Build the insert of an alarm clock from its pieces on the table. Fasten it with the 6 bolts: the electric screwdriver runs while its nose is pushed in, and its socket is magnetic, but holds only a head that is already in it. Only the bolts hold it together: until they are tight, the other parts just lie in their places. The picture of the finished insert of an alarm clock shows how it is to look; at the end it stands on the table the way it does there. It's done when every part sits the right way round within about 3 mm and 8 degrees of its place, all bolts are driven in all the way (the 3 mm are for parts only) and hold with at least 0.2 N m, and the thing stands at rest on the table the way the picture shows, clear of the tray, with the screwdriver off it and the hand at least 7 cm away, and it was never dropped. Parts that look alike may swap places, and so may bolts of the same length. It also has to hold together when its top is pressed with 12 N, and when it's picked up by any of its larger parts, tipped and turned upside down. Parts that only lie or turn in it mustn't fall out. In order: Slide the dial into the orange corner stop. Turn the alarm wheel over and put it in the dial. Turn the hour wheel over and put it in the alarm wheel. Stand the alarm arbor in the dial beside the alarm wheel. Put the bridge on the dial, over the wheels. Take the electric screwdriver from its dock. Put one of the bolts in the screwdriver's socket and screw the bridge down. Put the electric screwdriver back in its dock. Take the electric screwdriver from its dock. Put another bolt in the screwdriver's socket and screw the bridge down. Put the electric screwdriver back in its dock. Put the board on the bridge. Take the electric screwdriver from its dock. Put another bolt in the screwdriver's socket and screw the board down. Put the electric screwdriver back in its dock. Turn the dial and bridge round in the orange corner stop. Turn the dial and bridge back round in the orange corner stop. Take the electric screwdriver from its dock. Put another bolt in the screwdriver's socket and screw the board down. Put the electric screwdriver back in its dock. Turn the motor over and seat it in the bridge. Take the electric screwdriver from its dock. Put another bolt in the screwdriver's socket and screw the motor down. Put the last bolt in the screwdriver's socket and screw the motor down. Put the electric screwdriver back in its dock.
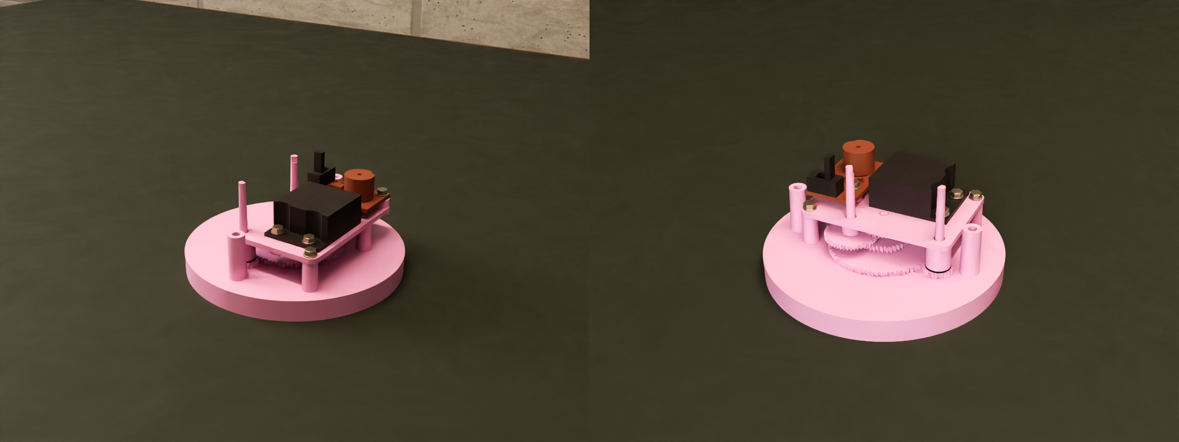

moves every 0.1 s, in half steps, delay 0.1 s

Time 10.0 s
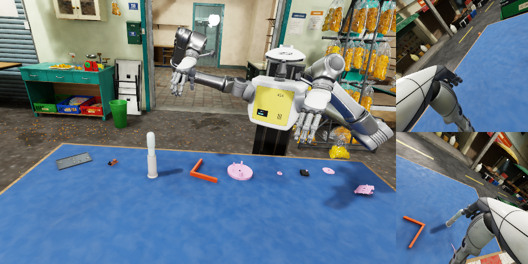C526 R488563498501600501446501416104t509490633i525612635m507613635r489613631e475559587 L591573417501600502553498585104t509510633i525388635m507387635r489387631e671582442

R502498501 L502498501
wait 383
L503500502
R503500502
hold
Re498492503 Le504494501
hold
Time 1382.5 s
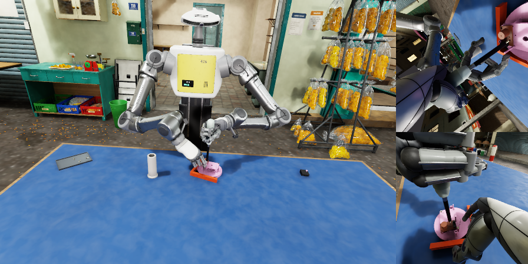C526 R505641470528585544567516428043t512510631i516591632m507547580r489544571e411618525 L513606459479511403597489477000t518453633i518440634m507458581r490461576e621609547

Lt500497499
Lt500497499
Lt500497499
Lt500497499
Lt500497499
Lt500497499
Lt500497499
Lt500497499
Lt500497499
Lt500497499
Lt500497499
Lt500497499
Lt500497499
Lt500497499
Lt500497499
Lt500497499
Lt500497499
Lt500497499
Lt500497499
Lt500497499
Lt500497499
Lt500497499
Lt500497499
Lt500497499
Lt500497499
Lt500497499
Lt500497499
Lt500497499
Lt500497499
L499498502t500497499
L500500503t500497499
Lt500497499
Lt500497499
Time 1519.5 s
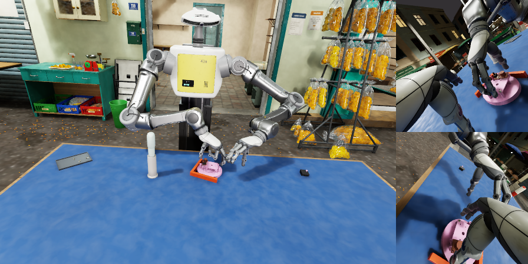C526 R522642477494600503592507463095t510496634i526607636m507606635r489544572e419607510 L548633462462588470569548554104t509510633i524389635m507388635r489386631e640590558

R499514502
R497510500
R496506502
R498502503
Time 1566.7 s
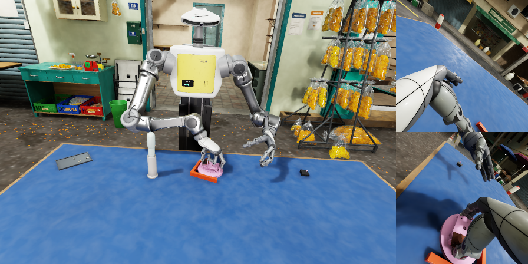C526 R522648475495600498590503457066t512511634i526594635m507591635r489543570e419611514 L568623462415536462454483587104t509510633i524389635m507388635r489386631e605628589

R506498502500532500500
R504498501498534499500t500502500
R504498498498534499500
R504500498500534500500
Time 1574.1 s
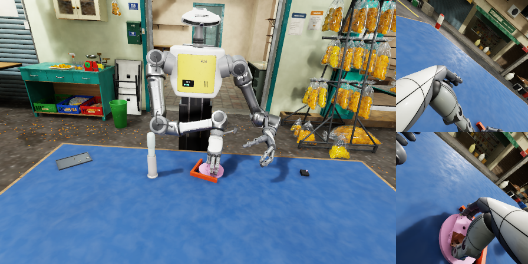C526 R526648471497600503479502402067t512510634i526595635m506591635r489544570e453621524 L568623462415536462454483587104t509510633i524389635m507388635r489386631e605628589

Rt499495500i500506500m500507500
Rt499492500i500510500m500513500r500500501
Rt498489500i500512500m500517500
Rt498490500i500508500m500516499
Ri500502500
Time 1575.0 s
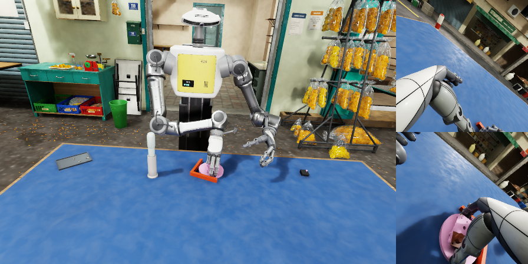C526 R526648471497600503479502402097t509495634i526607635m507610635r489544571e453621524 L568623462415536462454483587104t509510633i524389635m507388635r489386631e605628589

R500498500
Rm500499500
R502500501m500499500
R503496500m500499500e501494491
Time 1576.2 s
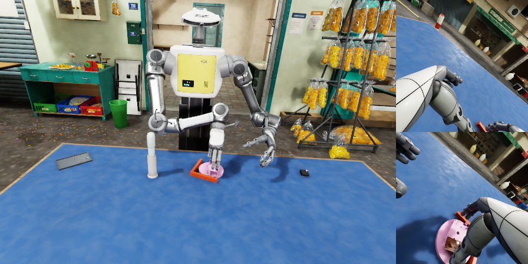C526 R527637471497600504481503402094t510496634i526606635m507606635r489544571e453616517 L568623462415536462454483587104t509510633i524389635m507388635r489386631e605628589

R493486500501470498500t502510500i500495500m500489500e462488481
R494494501500464500500t501505500i500495500m500495500
R497496500500462497500t501504500i500495500m500496500e453484480
R497494500500462497500t500501500i500499500m500499500e445470467
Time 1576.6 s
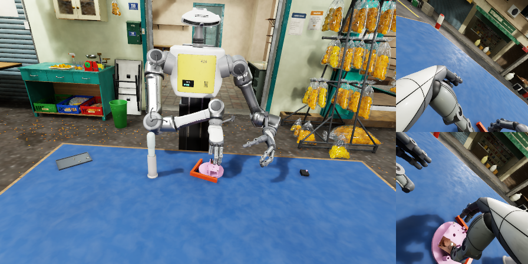C526 R526634471496600503503503400074t511506634i526597635m507594635r489544571e446613513 L568623462415536462454483587104t509510633i524389635m507388635r489386631e605628589

R496494499501462498500t500506500i500498500m500496499r500500499
R494496498501462498500t500511500i500496500m500494499r500500497e453476477
R496496499502462497500t501512500i500494500m500494499
R494496501502464497500t500498500i500499500m500502501r500499502e462492495
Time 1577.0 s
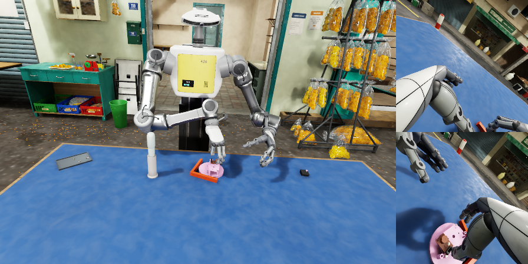C526 R526633470496600502531503405065t512511634i526593635m507590635r489544570e435608507 L568623462415536462454483587104t509510633i524389635m507388635r489386631e605628589

R493498500501464496500i500502500
R494498501500462497500
R496500499501462498500
R496502499501462498500
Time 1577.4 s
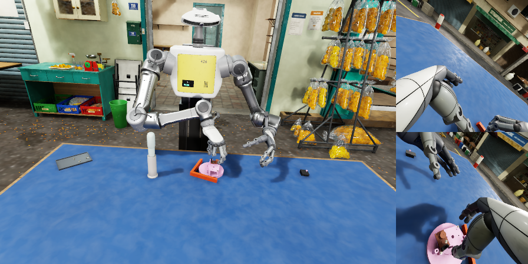C526 R525633470497600502556503418066t512510634i526592635m507592636r489543572e427605506 L568623462415536462454483587104t509510633i524389635m507388635r489386631e605628589

R497502498501462498500
R498502499502462497500
R497502498501464496500
R496502499500464497500
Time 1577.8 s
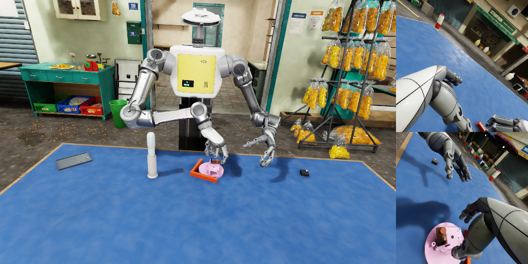C526 R525634469497600502578503437067t512509634i526592635m507592636r489543572e421600503 L568623462415536462454483587104t509510633i524389635m507388635r489386631e605628589

R496502499501462498500
R496502499501462498500
R497502498501464498500
R497502498501468498500
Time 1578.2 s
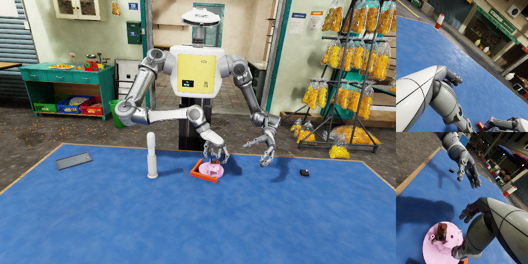C526 R524635469498600501592502461067t512509634i526592635m507592636r489543572e417594500 L568623462415536462454483587104t509510633i524389635m507388635r489386631e605628589

R496502499501474498500
R496502502501482498500
R498500503501490498500
hold
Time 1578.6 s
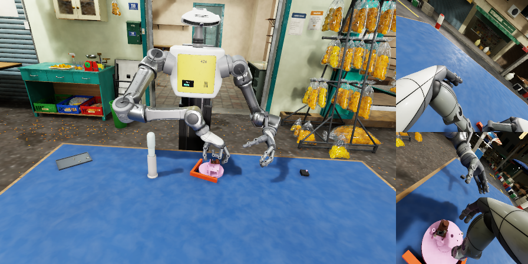C526 R524635468499600501598502480067t512509634i526592635m507592636r489543572e416589497 L568623462415536462454483587104t509510633i524389635m507388635r489386631e605628589

hold
hold
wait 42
R499502502
R500508503
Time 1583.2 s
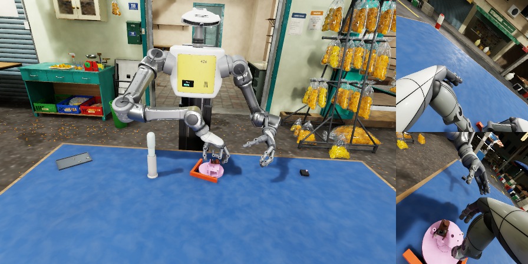C526 R524636468499600501598501482067t512509634i526592635m507592636r489543572e416589497 L568623462415536462454483587104t509510633i524389635m507388635r489386631e605628589

R500518503
R499528502
R499532502
R498530503500502500500
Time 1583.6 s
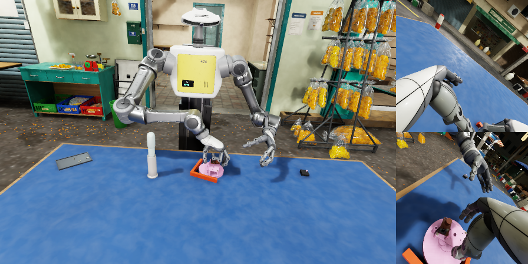C526 R524641468499600501598501482067t512509634i526592635m507592636r489543572e416591498 L568623462415536462454483587104t509510633i524389635m507388635r489386631e605628589

R499522502
R499514502
R499508502
hold
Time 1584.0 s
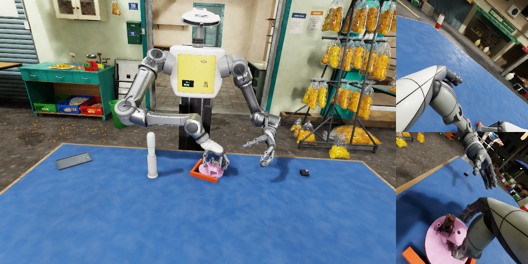C526 R525645468499600502598501481067t512509634i526592635m507592636r489543572e417594499 L568623462415536462454483587104t509510633i524389635m507388635r489386631e605628589

R499500502
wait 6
R498498503
hold
R496498502
hold
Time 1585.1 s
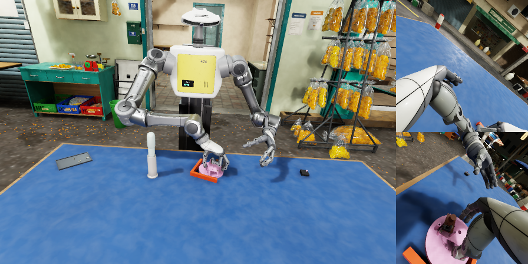C526 R525646468499600501598501481067t512509634i526592635m507592636r489543572e417594500 L568623462415536462454483587104t509510633i524389635m507388635r489386631e605628589

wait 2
Rt500501500i500499500m500499500
Rt501505500i500496500m500496500
Rt501508500i500493500m500493500
Rt502510500i500490500m500490500
Rt500501500i500498500m500497500
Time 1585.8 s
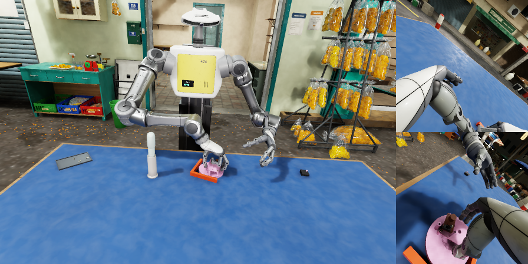C526 R524646468499600501598501481059t512513634i526589635m507589636r489543572e417594500 L568623462415536462454483587104t509510633i524389635m507388635r489386631e605628589

Rt500504500i500499500m500499499r500501498
Rt500506500i500499500m500499499r500500497
Rt500506499r500500497
Rt500507499i500496500m500496500r500500497
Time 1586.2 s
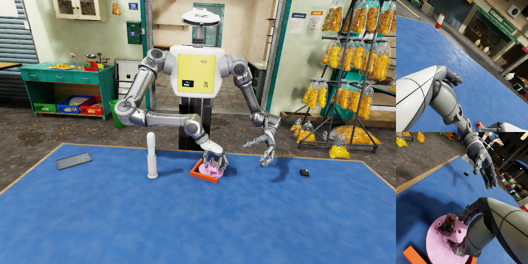C526 R524646468499600501598501481052t513517634i526585635m507585635r489544570e417594500 L568623462415536462454483587104t509510633i524389635m507388635r489386631e605628589

Rt500507499r500500497
Rt500507499r500500497
Rt500507499m500496499r500500497
Rt500507499r500501497
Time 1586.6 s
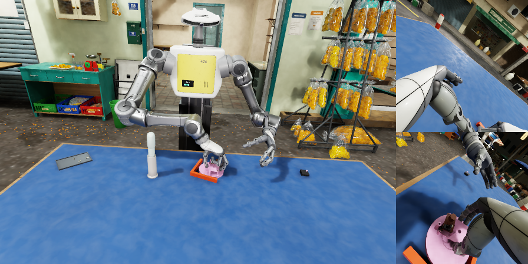C526 R524646468499600501598501481050t513517634i526584636m507584635r489543566e417594500 L568623462415536462454483587104t509510633i524389635m507388635r489386631e605628589

Rt500507499
Rt500507499r500501498
Rt500507499r500501498
Rt500507499
Rt500507499r500501499
Rt500507499
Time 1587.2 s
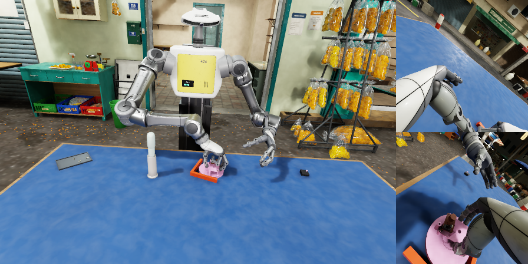C526 R524646468499600501598501481050t513517634i526584636m507584635r489546562e417594500 L568623462415536462454483587104t509510633i524389635m507388635r489386631e605628589

Rt500507499
Rt500507499
Rt500507499
Rt500507500
Rt500507500
Rt500507500
Rt500507499
Rt500507499
Rt500507499
Rt500507499i499496499
Rt500507499
Rt500507499
Rt500507500i500497500
Rt500507500
Rt500507499
Rt500508499
Rt500507499
Rt500507499
Rt500507499
Rt500507499
Rt500507499
Rt500507499
Rt500507499
Rt500507499
Rt500507499
Rt500507499
Rt500507500
Rt500507500
Rt500507500
Rt500507499
Rt500507499
Rt500507499
Rt500507499
Rt500507499
Rt500507499
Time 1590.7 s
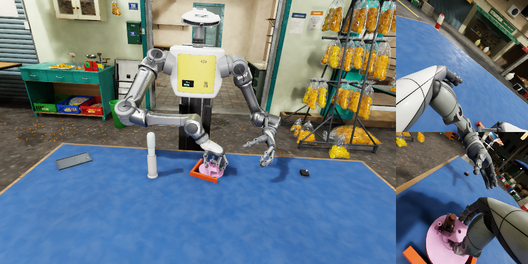C526 R524646468499600501598502481050t513517634i526584635m507584635r489546562e417594500 L568623462415536462454483587104t509510633i524389635m507388635r489386631e605628589

Rt500507499
Rt500507499
Rt500507499
Rt500507499
Rt500507500
Rt500507500
Rt500507500
Rt500507499
Rt500507499
Rt500507499
Rt500507499
Rt500507499
Rt500507499
Rt500507499
Rt500507499
Rt500507499
Rt500507500
Rt500507500
Rt500507500
Rt500507499
Rt500507499
Rt500507499
Rt500507499
R496498502500502500500t500507499
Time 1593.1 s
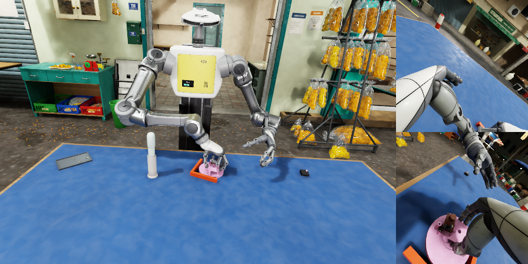C526 R524645468499600501598502481050t513517634i526584635m507584635r489546562e417594500 L568623462415536462454483587104t509510633i524389635m507388635r489386631e605628589

R496498502498506499500t499507499
R493498503498514499500t499507499
R493498503500524500500t499507499
R494498501500532500500t499506500i500496500m500495499
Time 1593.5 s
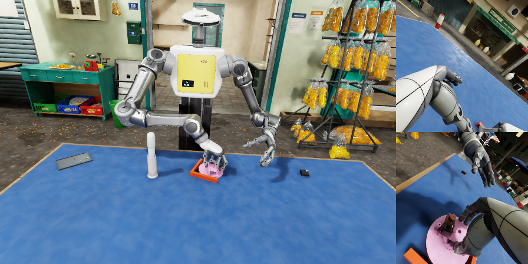C526 R524645468499600501596501474048t513519634i526583635m507583635r489546562e416596501 L568623462415536462454483587104t509510633i524389635m507388635r489386631e605628589

R496498499498536499500t500506500
R494500501500536500500t500505500i500497500
R493502500500538500500t500506499i499496499m500496500
R491504499499538502500t500504499m499495500
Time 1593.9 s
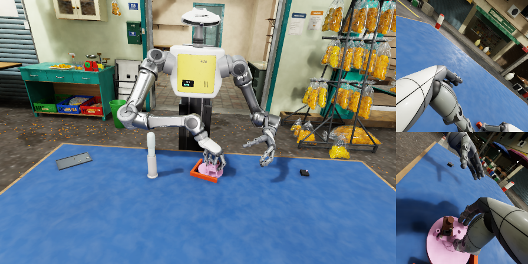C526 R523645468500600502586501450039t514525634i526580635m507580634r489546561e417603506 L568623463415536462454483587104t509510633i524389635m507388635r489386631e605628589

R493504500499538502500t500504499i500497499
R494504501499538502500t500503500i500498500
R493504500499540502500t500503500
R493504500500540500500t500503500m500498500
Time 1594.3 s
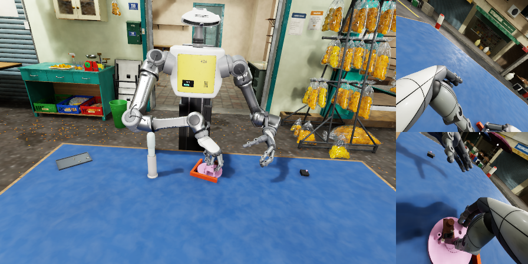C526 R522645468500600502569501428034t515527633i525576635m507578634r489546561e421610512 L568623463415536462454483587104t509510633i524389635m507388635r489386631e605628589

R491504499500540500500t500502500r500500501
R493504500499538502500r500499502
R492504501499538504500t499499500r500499503
R492504501500540503500m499499500r500499503e534516514
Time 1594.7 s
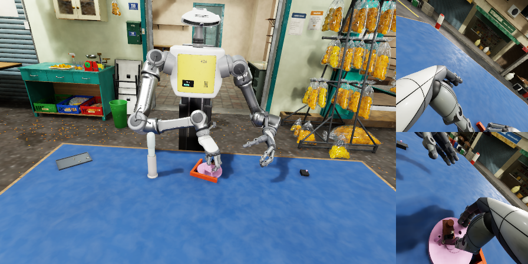C526 R521645468502600501546500411032t515528633i525576635m508577634r489545563e426616517 L568623462415536462454483587104t509510633i524389635m507388635r489386631e605628589

R492506504500540503500t499498500r500499503
R492506504500540503500i500500501m499500501r500499503
R490506503500540503500t500499500
R489508502500540503500r500500502
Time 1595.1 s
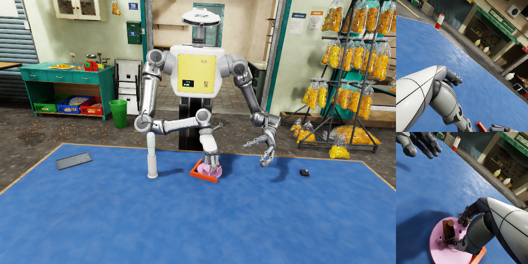C526 R521644468502600501519500402036t514525634i526577635m508577635r489544567e434620520 L568623463415536462454483587104t509510633i524389635m507388635r489386631e605628589

R488508504500540503500r500500502
R488508506503538502500e537508514
R485508507503536502500
R485508507502530501500r500500501
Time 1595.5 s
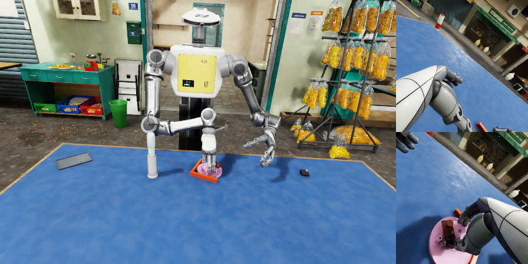C526 R520644469502600500491501400038t514525634i526579636m509579635r489544569e441622524 L568623462415536462454483587104t509510633i524389635m507388635r489386631e605628589

R482510505502522504500
R482510502
R483508500 L496496502
R483508500503506502500
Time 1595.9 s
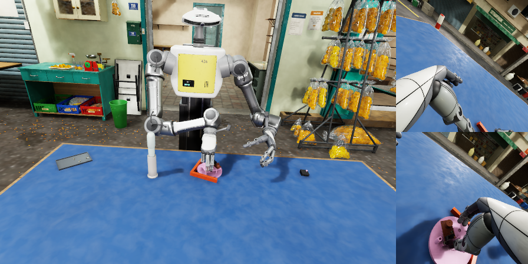C526 R519644469502600500481500402038t514525634i526578636m510579635r489544570e445623525 L569623463415536462454483587104t509510633i524389635m507388635r489386631e605628589

hold
hold
R483508503
hold
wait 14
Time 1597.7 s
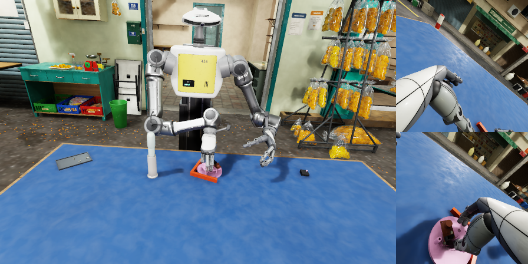C526 R519644469502600500480501402037t514525634i526578636m511578635r489544570e445623525 L569623462415536462454483587104t509510633i524389635m507388635r489386631e604628589

hold
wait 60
R484508501
R487506501m497498500
R487504501t500499501i499500500m497499500
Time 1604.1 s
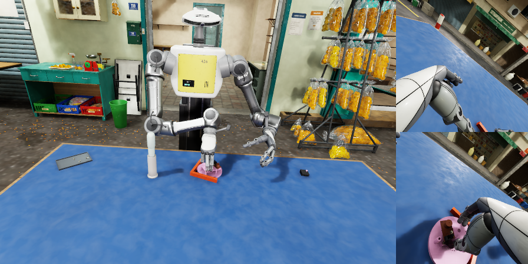C526 R519644469502600500480501402037t514525634i526578636m511578635r489544570e445623525 L569623462415536462454483587104t509510633i524389635m507388635r489386631e604628589

R490502500t499495501i499504500m498503500r500500501
R490498500t499491500i500508500m498507500
R492496501t498490500i500508500m498509500r500500502
R493492500t499491500i500508500m497510500r500500501
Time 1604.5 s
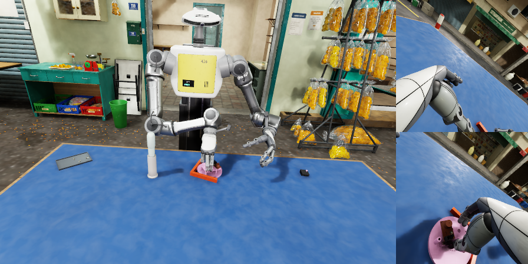C526 R519644469502600501480501402041t514522634i526580636m511579635r489544570e446623525 L568623462415536462454483587104t509510633i524389635m507388635r489386631e604628589

R497488500t500501500i500499500m498505501
R496480502t500500499i500500499m496505501
R496470502t500501500i500499500
R498462503t499496500i500504500m498504500e507488483
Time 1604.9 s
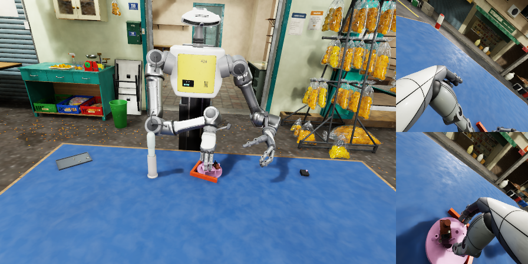C526 R518642468501600501478501402053t513517634i526585636m508587636r489544571e447622525 L568623462415536462454483587104t509510633i524389635m507388635r489386631e605628589

R499456502t499494500i500506500m500504499
R500458500
R500466503
R499478502
